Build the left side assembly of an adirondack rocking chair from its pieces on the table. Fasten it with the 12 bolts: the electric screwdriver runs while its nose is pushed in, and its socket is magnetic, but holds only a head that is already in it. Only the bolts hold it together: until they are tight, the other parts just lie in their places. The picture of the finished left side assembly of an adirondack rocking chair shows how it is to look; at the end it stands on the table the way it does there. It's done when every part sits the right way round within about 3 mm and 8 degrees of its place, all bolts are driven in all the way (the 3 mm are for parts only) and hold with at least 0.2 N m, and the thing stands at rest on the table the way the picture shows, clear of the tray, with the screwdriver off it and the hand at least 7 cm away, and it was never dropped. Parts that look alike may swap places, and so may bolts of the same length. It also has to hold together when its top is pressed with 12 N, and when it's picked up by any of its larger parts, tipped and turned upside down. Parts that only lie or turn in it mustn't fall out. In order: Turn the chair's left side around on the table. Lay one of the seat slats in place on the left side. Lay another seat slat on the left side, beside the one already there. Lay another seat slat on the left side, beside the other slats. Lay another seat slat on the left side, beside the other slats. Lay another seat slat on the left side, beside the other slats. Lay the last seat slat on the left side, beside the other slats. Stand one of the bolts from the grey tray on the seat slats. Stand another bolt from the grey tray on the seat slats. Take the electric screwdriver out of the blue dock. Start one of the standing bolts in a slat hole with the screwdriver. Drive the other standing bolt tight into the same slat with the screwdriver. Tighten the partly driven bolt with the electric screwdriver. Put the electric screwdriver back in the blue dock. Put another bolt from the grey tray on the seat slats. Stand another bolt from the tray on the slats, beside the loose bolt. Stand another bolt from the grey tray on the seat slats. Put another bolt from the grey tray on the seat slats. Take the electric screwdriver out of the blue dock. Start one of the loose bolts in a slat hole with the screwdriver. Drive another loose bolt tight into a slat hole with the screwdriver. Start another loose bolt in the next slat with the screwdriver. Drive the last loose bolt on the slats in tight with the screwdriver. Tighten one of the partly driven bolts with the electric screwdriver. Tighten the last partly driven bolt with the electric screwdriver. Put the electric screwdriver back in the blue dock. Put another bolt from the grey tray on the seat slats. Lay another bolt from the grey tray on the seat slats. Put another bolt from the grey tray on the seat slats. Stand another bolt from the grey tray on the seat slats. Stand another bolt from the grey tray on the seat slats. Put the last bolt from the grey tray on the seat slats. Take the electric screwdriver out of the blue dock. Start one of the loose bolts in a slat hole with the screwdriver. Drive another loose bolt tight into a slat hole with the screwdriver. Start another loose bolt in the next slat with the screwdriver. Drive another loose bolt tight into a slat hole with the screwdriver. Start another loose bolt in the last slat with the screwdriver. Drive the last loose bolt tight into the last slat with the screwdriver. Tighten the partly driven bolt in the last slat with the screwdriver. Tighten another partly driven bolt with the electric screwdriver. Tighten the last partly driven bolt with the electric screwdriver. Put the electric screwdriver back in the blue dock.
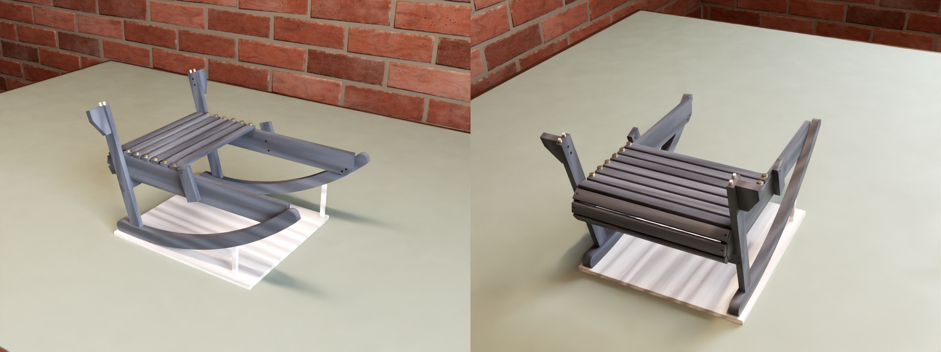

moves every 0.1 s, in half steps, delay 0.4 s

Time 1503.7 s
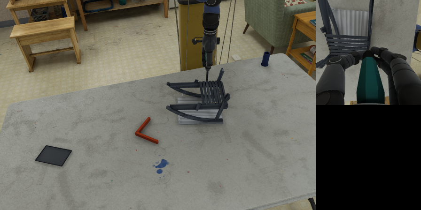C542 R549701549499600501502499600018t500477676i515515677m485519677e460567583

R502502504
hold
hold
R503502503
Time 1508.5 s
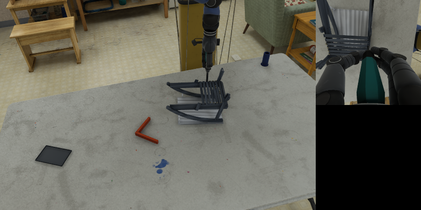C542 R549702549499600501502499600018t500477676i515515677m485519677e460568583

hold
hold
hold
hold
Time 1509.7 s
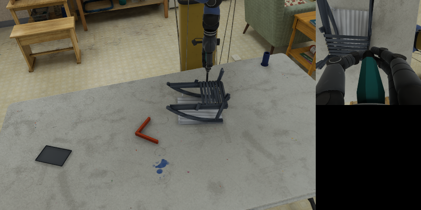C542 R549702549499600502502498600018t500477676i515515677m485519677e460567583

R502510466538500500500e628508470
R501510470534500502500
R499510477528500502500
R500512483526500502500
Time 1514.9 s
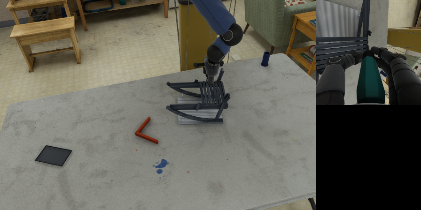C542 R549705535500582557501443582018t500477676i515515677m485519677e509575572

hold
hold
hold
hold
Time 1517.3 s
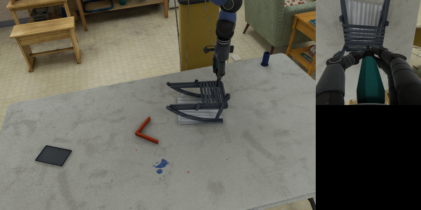C542 R560696526499599512502488599018t500477676i515515677m485519677e487557575

R503494503
hold
hold
hold
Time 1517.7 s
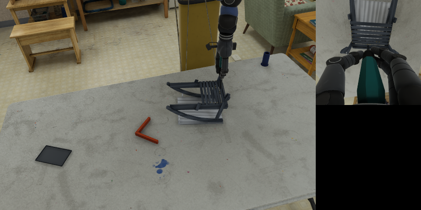C542 R563694524499600500502500600018t500477676i515515678m485519677e484555576

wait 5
Re501514501
hold
Re499516501
R503490503
Re499520501
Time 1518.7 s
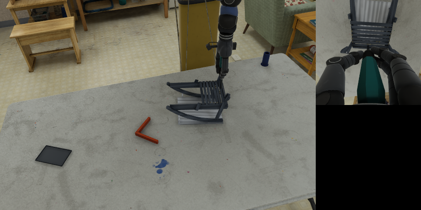C542 R563694524499600500502500600018t500477676i515515678m485519677e484555576

hold
R500496503e500524503
Re499522504
Re499528504
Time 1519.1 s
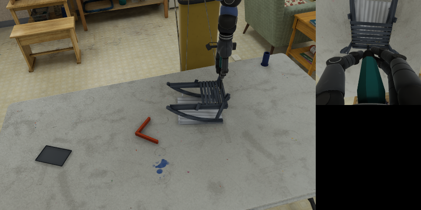C542 R563695524499600500502500600018t500477676i515515678m485519677e483557576

Re499522504
Re500522506
Re500524506
Ri500484493e500526506
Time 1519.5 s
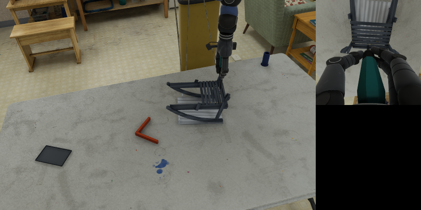C542 R563694524500600500502500600018t500477676i515515678m485519677e481560577

Re500524506
Re503524506
Re503524506
Re502526507
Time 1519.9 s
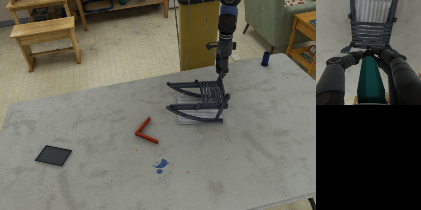C542 R563694524500600500502500600018t500477676i515515678m485519677e480564578

Re502526507
Re503524506
Re503524506
hold
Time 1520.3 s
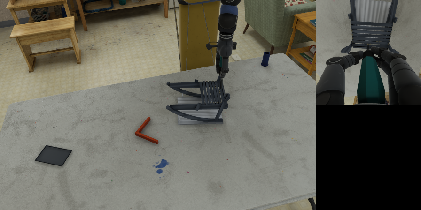C542 R563694524500600500502500600018t500477676i515515677m485519677e479568579

Re504522504
R503496503e503524506
hold
Re504518504
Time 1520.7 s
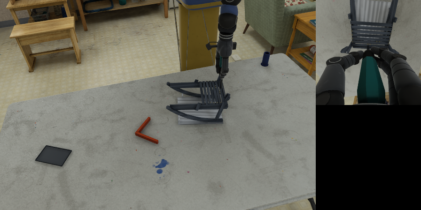C542 R563694524500600500502500600018t500477676i515515677m485519677e478573581

hold
Re504520504
R501496501
hold
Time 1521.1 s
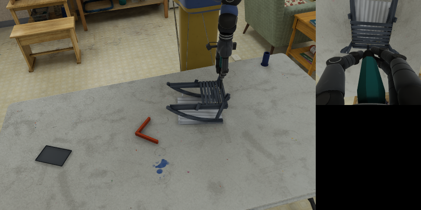C542 R563694524500600500502500600018t500477676i515515677m485519677e478576582

hold
R502496504
hold
hold
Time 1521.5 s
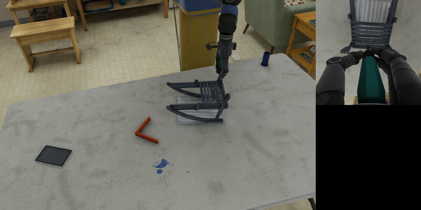C542 R563694524499600500502500600018t500477676i515515677m485519677e477578583

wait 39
R501496501
R500502503
R500508503
R500516503
R500520503
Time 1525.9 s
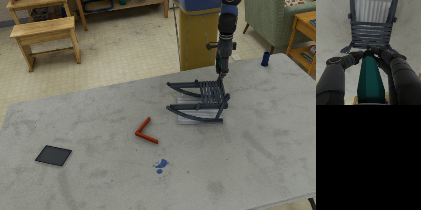C542 R563694524499600500502500600018t500477676i515515677m485519677e477578583

R500518503
R501512501
R503506503
R502502504
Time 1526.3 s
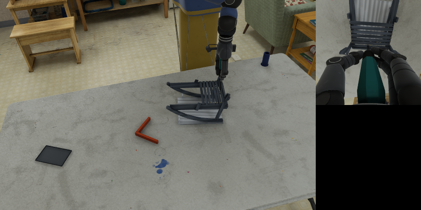C542 R563698524499600500502500600018t500477676i515515677m485519677e477579582

R502502504
R502504504
R500506503
R500506503
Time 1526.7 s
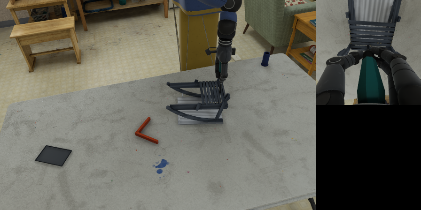C542 R563701523499600500502500600018t500477676i515515677m485519677e478582582

R500506503
hold
hold
hold
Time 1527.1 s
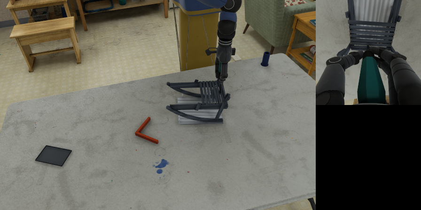C542 R563701524499600500502500600018t500477676i515515677m485519677e477582581

hold
hold
hold
hold
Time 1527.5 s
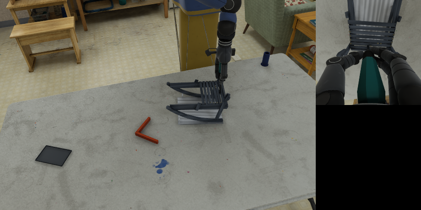C542 R563702524500600500502500600018t500477676i515515677m485519677e477583581

hold
hold
hold
hold
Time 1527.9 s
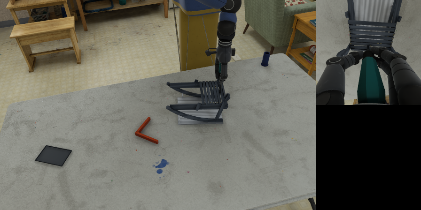C542 R563702524500600500502500600018t500477676i515515677m485519677e477583581

hold
hold
hold
hold
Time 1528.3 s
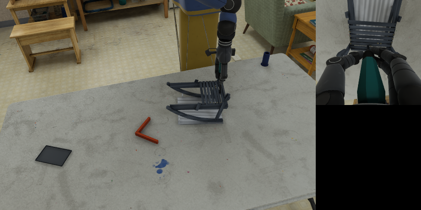C542 R563702524500600500502500600018t500477676i515515677m485519677e477583581

hold
R501500501
R501498501
R503494503
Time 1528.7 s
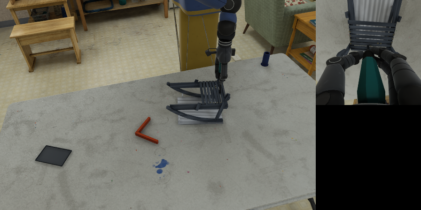C542 R563702524500600500502500600018t500477676i515515677m485519677e478583581

R502490504
R502484504
R502476504
R502472504
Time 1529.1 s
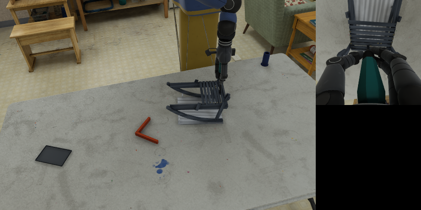C542 R563702523500600500502500600018t500477676i515515677m485519677e478583581

R497472500
R493476493
R482480481
R472482468m500483493e501494501
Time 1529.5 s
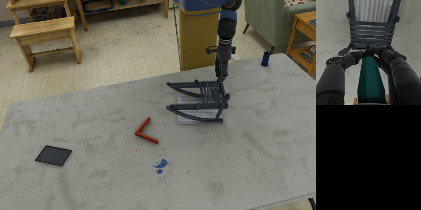C542 R563699523500600500502500600018t500477676i515515677m485519677e477581582

R461484457
R453486450
R450490448
R456494453
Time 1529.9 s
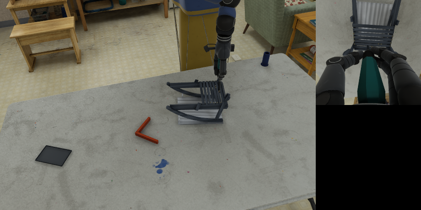C542 R560695521500600500502500600018t500477676i515515677m485519677e476579583

R468496467
R480496481
R490494490
hold
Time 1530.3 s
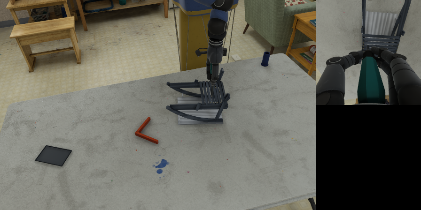C542 R549693509500600500502500600018t500477676i515515677m485519677e475579583

hold
hold
hold
hold
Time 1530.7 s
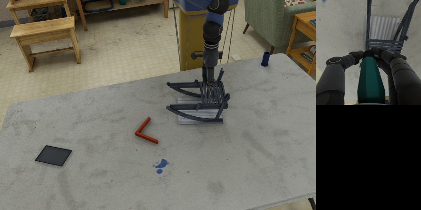C542 R545693505500600500502500600018t500477676i515515677m485519677e474580583

hold
hold
hold
hold
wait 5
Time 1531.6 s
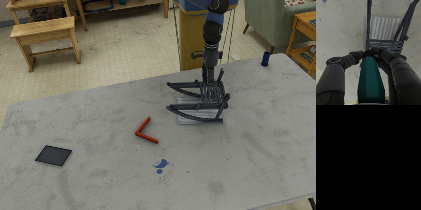C542 R544693505499600500502500600018t500477676i515515677m485519677e474579583

hold
hold
hold
hold
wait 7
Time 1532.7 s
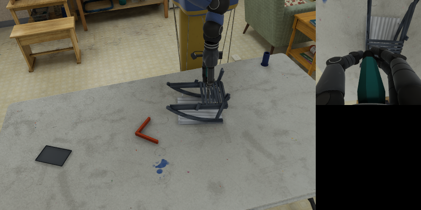C542 R545693505499600500502500600018t500477676i515515677m485519677e474579583

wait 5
R500498503
R500504503
R502510504
R500514506
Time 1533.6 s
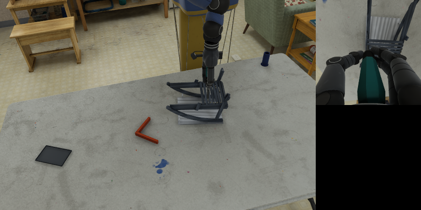C542 R545693505499600500502500600018t500477676i515515677m485519677e474579583

R500512506
R500508503e507506496
R501502501
R503498503
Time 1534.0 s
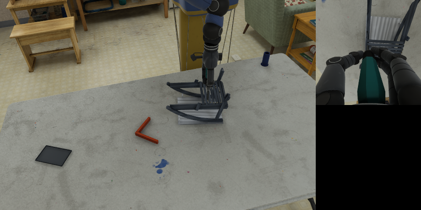C542 R544696505499600500502500600018t500477676i515515677m485519677e474581583

R503498503
R501496501
hold
hold
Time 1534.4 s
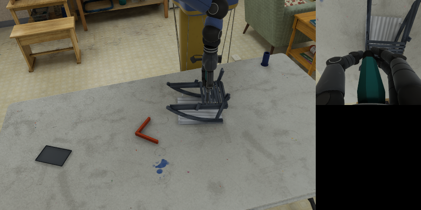C542 R544698505499600500502500600018t500477676i515515677m485519677e474581583

hold
hold
hold
hold
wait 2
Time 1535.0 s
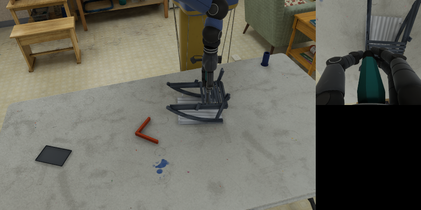C542 R544699505499600500502500600018t500477676i515515677m485519677e474582583

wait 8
R503496503
hold
R502498504
hold
R502498504
R503498503
R503500503
hold
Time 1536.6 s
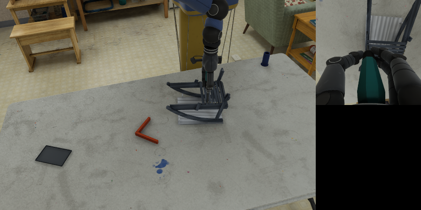C542 R544699505499600500502500600018t500477676i515515677m485519677e474582582

hold
R502498504
hold
R500500503
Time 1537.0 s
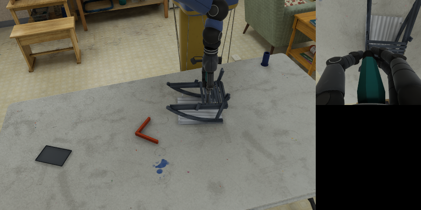C542 R544700505499600500502500600018t500477676i515515677m485519677e475582582

hold
R499500501
hold
R501500501
hold
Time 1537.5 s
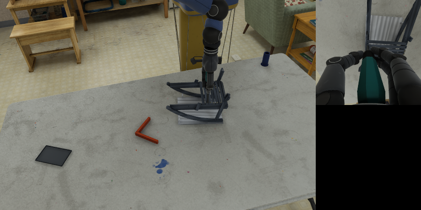C542 R544700505499600500502500600018t500477676i515515677m485519677e474582582

hold
R503500503
R503500506
hold
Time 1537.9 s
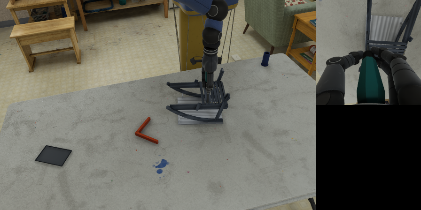C542 R544700505500600500502500600018t500477676i515515677m485519677e474583582

R500498506
hold
R500500503
hold
hold
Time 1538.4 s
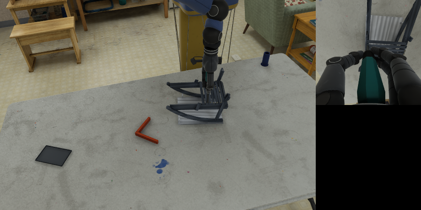C542 R544700505499600500502500600018t500477676i515515677m485519677e475582582

hold
hold
hold
hold
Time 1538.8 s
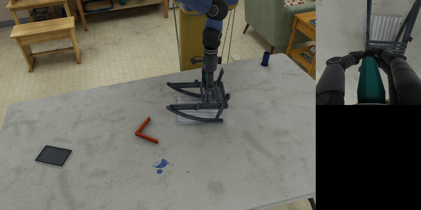C542 R544700505499600500502500600018t500477676i515515677m485519677e474582582

hold
hold
hold
hold
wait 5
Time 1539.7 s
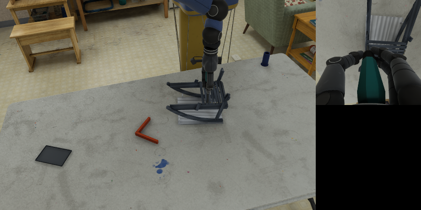C542 R544700505499600500502500600018t500477676i515515677m485519677e474583582

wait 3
R502496504
R500490503
R500490503
hold
R503492503
R504492501501500501500
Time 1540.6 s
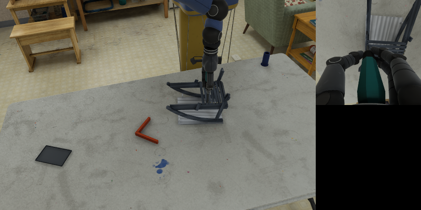C542 R544700505499600500502500600018t500477676i515515677m485519677e474582582

hold
hold
hold
R500496503
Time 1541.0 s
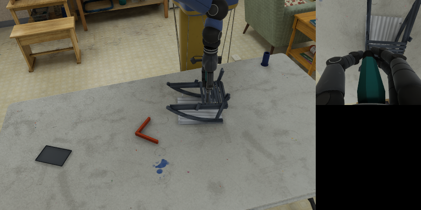C542 R544699505499600500502500600018t500477676i515515677m485519677e474582582

hold
R501498501
hold
R503498503
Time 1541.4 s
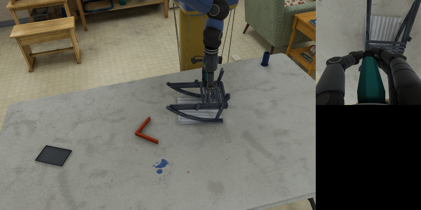C542 R544699505499600501502499600018t500477676i515515677m485519677e475582582

R502498504
hold
R500498506
hold
